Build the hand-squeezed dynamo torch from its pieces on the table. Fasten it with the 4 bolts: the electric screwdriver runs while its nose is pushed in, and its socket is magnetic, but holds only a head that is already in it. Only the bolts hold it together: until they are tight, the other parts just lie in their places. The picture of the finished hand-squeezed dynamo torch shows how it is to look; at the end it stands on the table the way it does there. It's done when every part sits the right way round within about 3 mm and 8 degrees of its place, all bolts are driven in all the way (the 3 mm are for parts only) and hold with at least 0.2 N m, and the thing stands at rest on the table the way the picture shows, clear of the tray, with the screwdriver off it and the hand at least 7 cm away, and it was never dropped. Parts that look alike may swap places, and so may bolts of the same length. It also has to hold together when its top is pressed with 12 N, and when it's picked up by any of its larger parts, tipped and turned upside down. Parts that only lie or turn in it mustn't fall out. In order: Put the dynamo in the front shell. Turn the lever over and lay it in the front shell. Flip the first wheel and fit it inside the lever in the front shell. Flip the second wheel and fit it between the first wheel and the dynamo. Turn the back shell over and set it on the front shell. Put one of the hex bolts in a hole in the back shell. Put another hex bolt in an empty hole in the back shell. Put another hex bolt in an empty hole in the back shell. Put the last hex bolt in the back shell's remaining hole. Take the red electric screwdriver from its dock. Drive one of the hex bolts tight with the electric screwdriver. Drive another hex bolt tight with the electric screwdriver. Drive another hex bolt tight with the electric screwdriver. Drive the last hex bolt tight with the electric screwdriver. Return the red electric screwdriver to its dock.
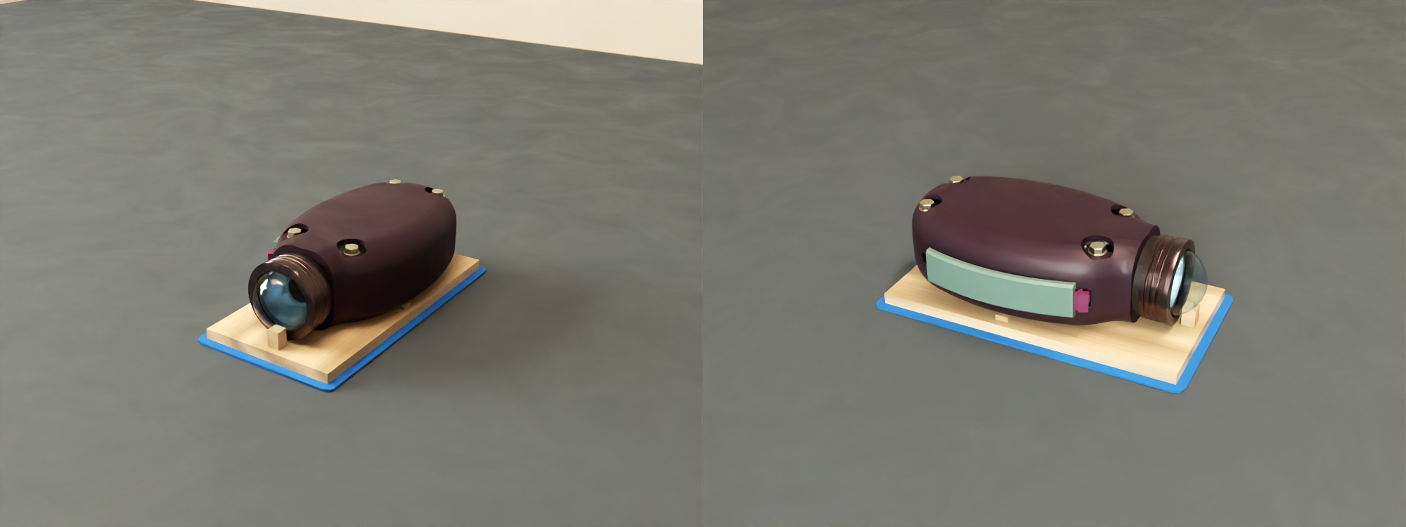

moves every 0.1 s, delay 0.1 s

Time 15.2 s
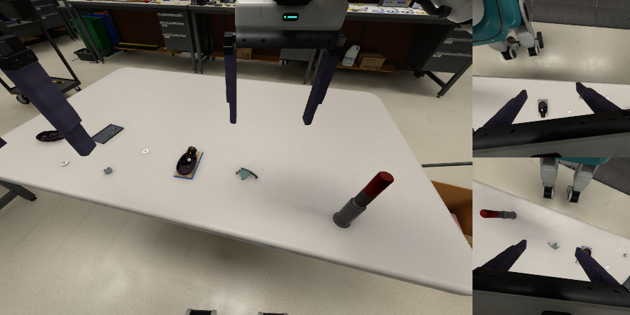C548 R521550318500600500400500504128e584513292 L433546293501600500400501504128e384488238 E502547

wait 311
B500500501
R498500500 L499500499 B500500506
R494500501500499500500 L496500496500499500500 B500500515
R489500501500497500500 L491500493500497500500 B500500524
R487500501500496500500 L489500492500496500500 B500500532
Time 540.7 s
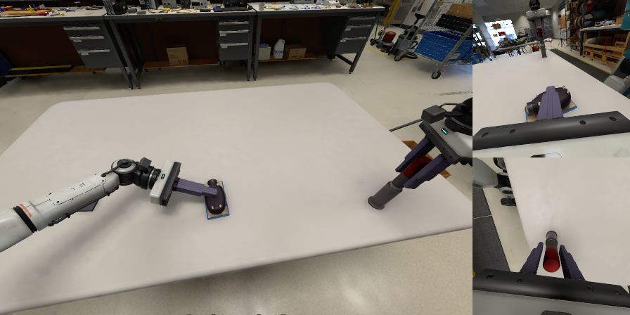C548 R620600320500600500519500598042e638537247 L490620320595530493492501400000e392576263 E500547

R500501501
R500501501500500500460
R500501500500500500460
R500500500500500500460
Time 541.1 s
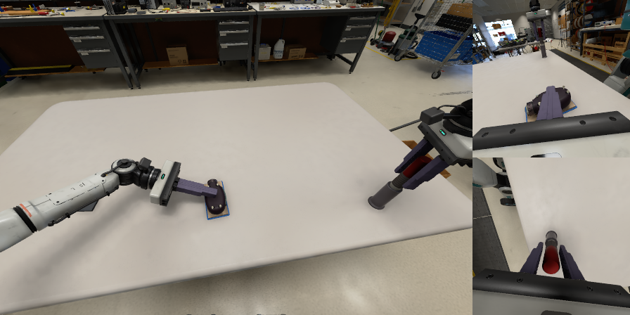C548 R620601320500600500519500598030e638537247 L490620320595530493492501400000e392576263 E500547

R500500500500500500470
hold
hold
hold
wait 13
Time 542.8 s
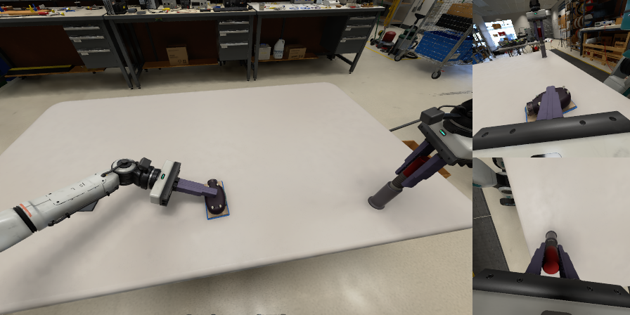C548 R620601320500600500519500598030e638537247 L490620320595530493492501400000e392576263 E500547

hold
hold
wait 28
R500498500
R500494500
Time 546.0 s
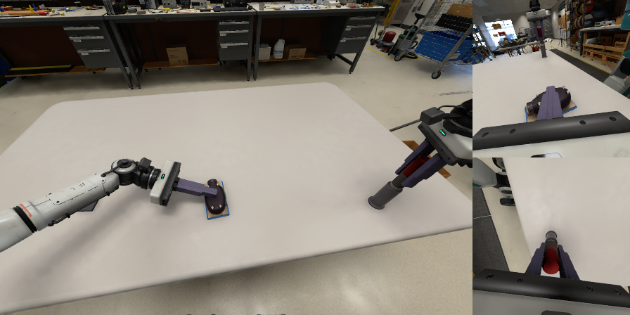C548 R620601320500600500519500598030e638537247 L490620320595530493492501400000e392576263 E500547

R500487500
R499479501
R499472501
R500466500
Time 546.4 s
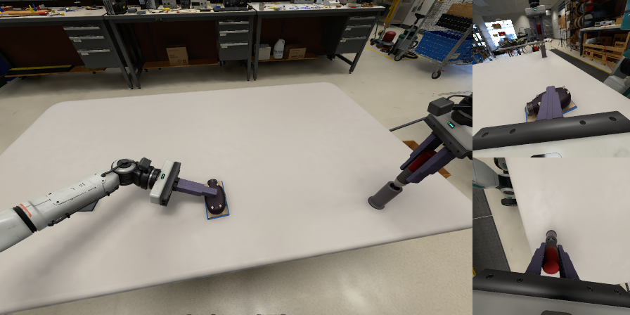C548 R620592320500600500519500598030e638535248 L490620320595530493492501400000e392576263 E500547

R499466500
R495469501
R488475500
R478481498
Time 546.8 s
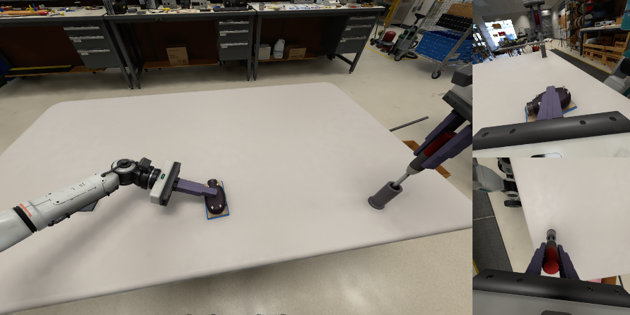C548 R618579320501600500519500598030e637533251 L490620320595530493492501400000e392576263 E500547

R467488497
R459495497
R456500496
R452502496e492496515
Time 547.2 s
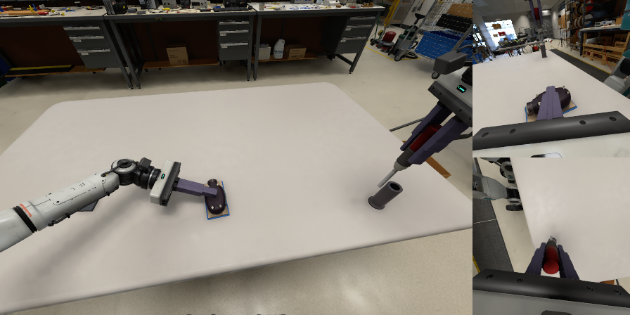C548 R601576318501600500519500598030e635532255 L490620320595530493492501400000e392576263 E500547

R451502497
R450500497
R451501497
R454502497
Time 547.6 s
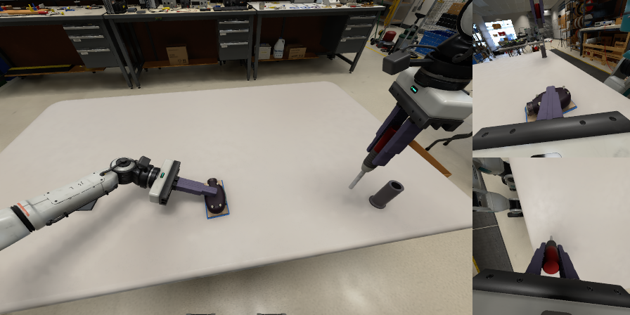C548 R579576317501600500519500598030e629529265 L490619320595530493492501400000e392575263 E500547

R456502498
R454501498
R453501497
R455502497
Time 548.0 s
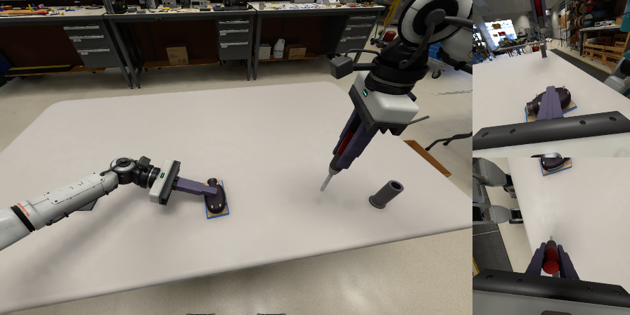C548 R559577316501600500519500598030e620528276 L490619320595530493492501400000e392575263 E500547

R456502497
R455502497
R453502497
R453501497
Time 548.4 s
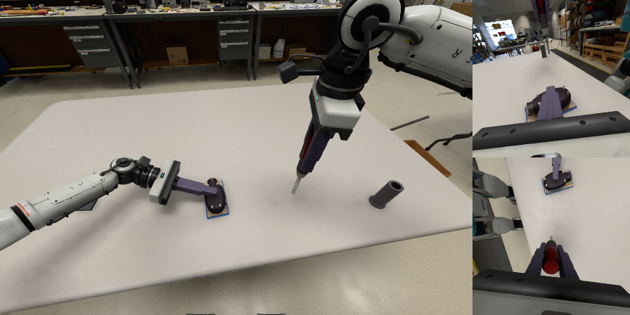C548 R538578314501600500519500598030e607527287 L490619320595530493492501400000e392575263 E500547

R453500497
R455500497
R454501497
R452502497
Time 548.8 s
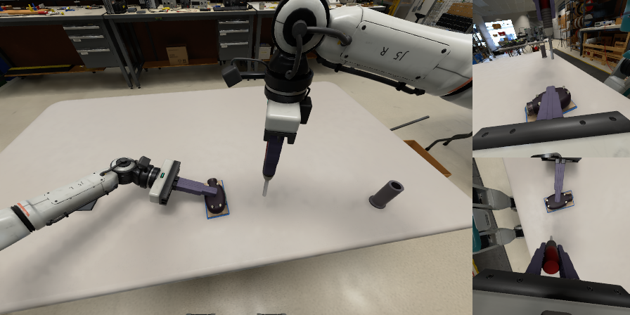C548 R518579313501600500519500598030e589526295 L490619320595530493492501400000e392575263 E500547

R452502497
R456502498
R462504498
R469508498
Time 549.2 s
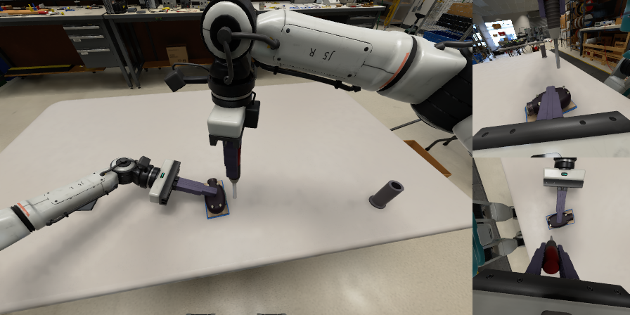C548 R498580312501600500519500598030e572525299 L490619320595530493492501400000e392575263 E500547

R479511498
R489512499
R496512500
R499509500
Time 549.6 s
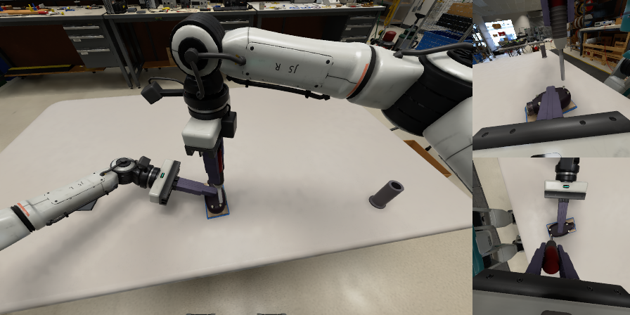C548 R492586311501600500519500598030e566528299 L490619320595530493492501400000e392575263 E500547

R500505500
hold
hold
hold
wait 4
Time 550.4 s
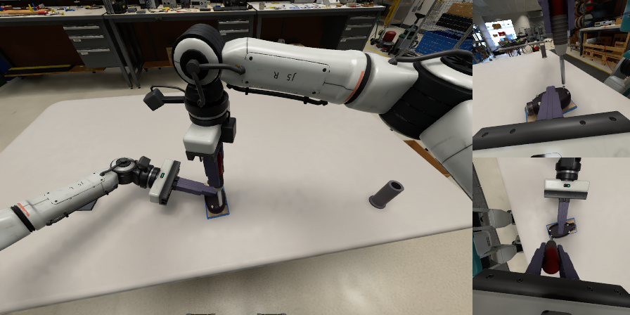C548 R492587311500600500519500598030e566529299 L490619320595530493492501400000e392575263 E500547

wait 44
R500500501
R500501501
R499502501
R498502501
hold
